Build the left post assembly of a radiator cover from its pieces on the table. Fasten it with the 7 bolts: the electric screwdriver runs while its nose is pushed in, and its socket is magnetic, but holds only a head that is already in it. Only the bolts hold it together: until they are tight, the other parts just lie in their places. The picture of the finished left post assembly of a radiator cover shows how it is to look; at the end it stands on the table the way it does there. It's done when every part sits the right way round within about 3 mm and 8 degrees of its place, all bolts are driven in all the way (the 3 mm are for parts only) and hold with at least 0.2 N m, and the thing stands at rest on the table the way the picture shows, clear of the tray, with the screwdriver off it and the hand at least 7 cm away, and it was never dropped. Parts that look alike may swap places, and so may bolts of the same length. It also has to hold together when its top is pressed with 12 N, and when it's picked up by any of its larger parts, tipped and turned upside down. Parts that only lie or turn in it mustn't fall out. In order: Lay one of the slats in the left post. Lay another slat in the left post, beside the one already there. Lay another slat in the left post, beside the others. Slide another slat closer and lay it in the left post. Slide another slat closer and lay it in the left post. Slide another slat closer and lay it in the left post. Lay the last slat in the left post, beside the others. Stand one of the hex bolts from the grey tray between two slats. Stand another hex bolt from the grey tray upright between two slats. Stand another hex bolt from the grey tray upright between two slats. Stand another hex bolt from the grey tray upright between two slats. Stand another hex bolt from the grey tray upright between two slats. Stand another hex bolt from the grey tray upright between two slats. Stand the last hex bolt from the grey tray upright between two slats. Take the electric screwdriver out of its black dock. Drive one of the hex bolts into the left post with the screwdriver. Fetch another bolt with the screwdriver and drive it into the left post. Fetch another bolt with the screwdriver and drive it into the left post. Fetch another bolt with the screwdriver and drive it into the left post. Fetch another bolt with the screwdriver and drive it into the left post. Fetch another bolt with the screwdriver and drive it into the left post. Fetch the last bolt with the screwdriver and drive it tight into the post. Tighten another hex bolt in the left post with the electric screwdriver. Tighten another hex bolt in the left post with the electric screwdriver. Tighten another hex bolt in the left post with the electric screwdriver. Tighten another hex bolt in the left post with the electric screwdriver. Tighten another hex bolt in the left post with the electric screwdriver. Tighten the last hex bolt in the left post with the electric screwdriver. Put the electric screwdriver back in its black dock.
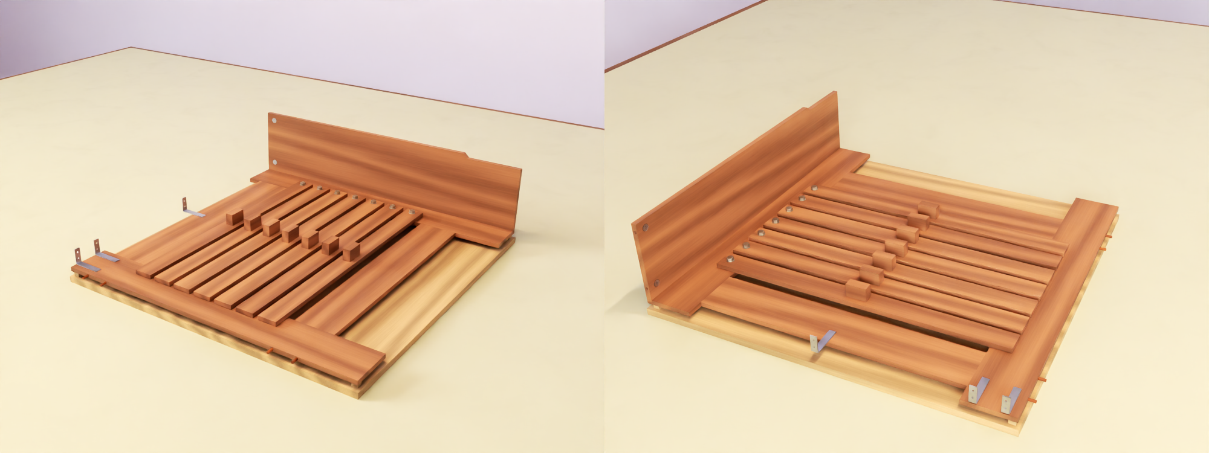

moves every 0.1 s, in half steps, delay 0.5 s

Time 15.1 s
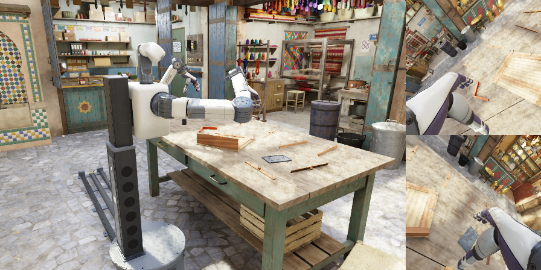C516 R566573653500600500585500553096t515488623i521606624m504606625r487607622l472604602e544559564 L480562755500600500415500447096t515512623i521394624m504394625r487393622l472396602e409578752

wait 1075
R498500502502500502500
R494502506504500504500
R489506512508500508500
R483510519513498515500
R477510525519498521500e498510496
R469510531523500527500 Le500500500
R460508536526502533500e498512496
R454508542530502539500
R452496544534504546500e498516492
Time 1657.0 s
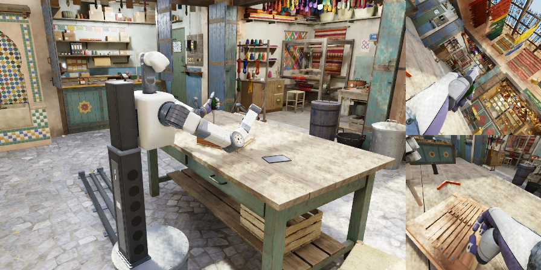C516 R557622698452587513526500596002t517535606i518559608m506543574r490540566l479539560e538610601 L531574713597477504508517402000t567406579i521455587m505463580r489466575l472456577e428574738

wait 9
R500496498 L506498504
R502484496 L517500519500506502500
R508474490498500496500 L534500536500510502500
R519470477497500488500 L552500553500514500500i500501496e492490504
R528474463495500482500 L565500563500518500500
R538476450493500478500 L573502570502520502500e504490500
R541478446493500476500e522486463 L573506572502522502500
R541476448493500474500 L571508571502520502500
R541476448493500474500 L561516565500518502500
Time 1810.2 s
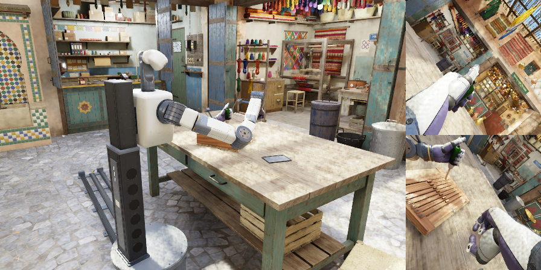C516 R580607672500600500526500597002t517535606i518559608m506543574r490540566l479539560e546599584 L557600747595477477481518404000t567406579i521455587m505463579r489466575l472457577e433590735

hold
hold
hold
hold
hold
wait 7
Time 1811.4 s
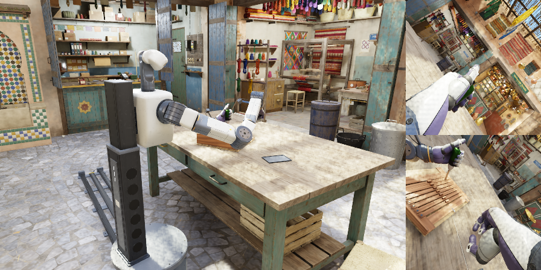C516 R580607672500600500526500597002t517535606i518559608m506543574r490540566l479539560e546599584 L557601747595477477481518404000t567406579i521455587m505463579r489466575l472457577e433590735

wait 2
L500502500
L500510500
L500512498
L502512498
L502510500
hold
L500504500
L498498500
hold
L498498502
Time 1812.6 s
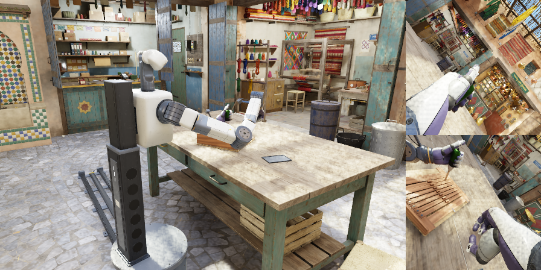C516 R580606672500600500526500597002t517535606i518559608m506543574r490540566l479539560e546599584 L558602747595478477481519404000t567406579i521455587m505463579r489466575l472457577e434591734

hold
hold
hold
hold
hold
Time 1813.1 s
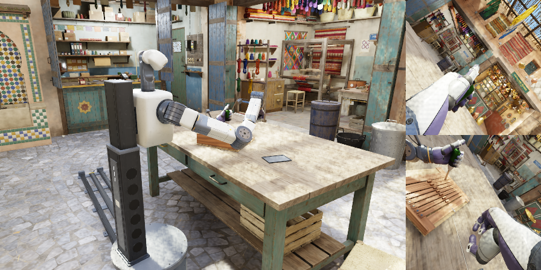C516 R580607672500600500526500597002t517535606i518559608m506543574r490540566l479539560e546599584 L558602747595478477481519404000t567406579i521455587m505463579r489466575l472457577e433591735

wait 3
L500496498
L500488498
L500474500e500484508
L500462500
L496456492
L485458475
L470462455e473480519
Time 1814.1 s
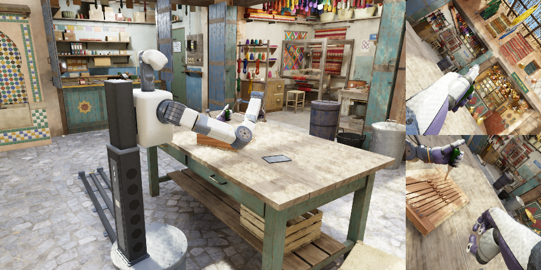C516 R580607672500600500526500597002t517535606i518559608m506543574r490540566l479539560e546599584 L557602747595478477481518404000t567406579i521455587m505463579r489466575l472457577e433591735

L455478432
L448492417e467498514
L444498411500500500500
L446498411e478506507
L448498411
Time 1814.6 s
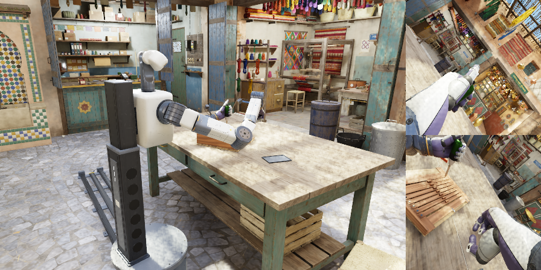C516 R580607672500600500526500597002t517535606i518559608m506543574r490540566l479539560e546599584 L556592744595477477481518404000t567406579i521455587m505463579r489466575l472457577e431587737

L446498411m500500495e490510502
L446500413
L448504417e498516496
L457514430m500500495
L470522449
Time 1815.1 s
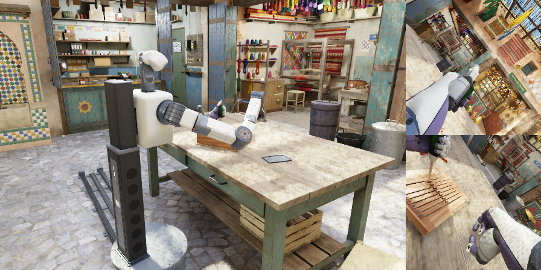C516 R580607672500600500526500597002t517535606i518559608m506543574r490540566l479539560e546599584 L542590723595477478482518403000t567406579i521455587m505463579r489466575l472457577e422586741

L485528473
L494528490e504514492
L500516500i500501496m500500494
hold
hold
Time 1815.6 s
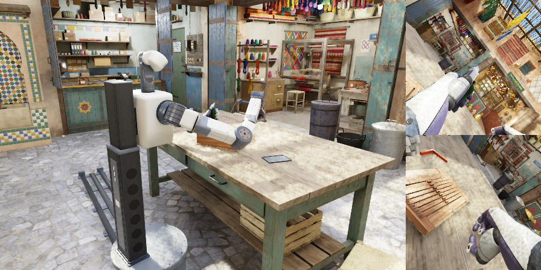C516 R580607672500600500526500597002t517535606i518559608m506543574r490540566l479539560e546599584 L529592703595477478482518403000t567406579i521455587m505463579r489466575l472457577e421590741

Lr500500496
hold
hold
Lr500500495
Li500501496
hold
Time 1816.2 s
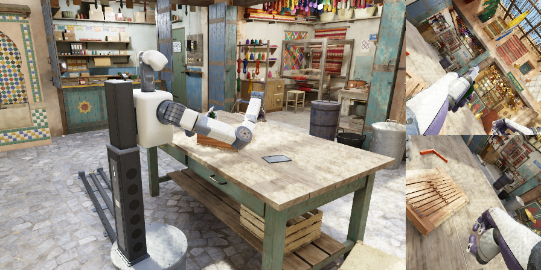C516 R580607672500600500526500597002t517535606i518559608m506543574r490540566l479539560e546599584 L528596701595477477481518403000t567406579i521456586m505464578r489467574l472457577e421593739

Ll500501498
hold
hold
Li500501496
hold
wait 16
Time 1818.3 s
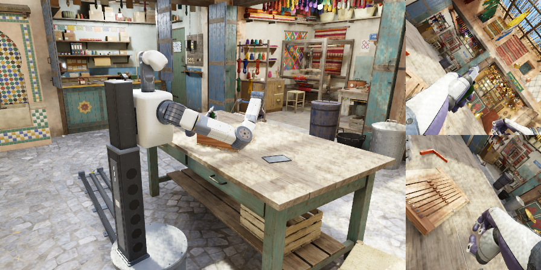C516 R580607672500600500526500597002t517535606i518559608m506543574r490540566l479539560e546599584 L528596701595477477481518403000t567406579i521456586m505464578r489467574l472458576e421593739

hold
hold
hold
hold
hold
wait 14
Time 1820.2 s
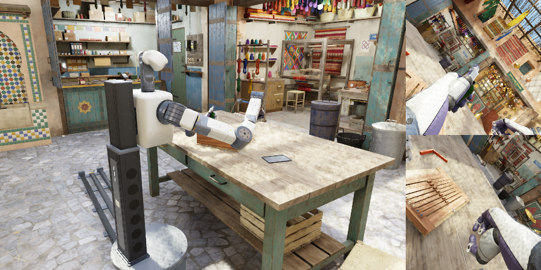C516 R580607672500600500526500597002t517535606i518559608m506543574r490540566l479539560e546599584 L528596701595477477481518403000t567406579i521456586m505464578r489467574l472458576e421593739

hold
hold
hold
hold
hold
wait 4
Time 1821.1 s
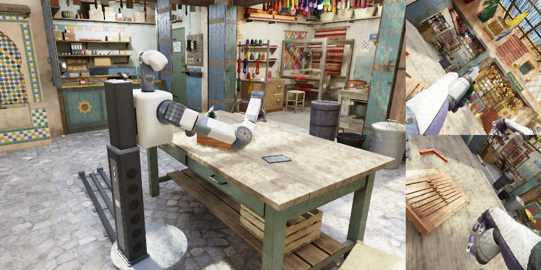C516 R580607672500600500526500597002t517535606i518559608m506543574r490540566l479539560e546599584 L528596701595477477481518403000t567406579i521456586m505464578r489467574l472458576e421593739

hold
hold
hold
hold
hold
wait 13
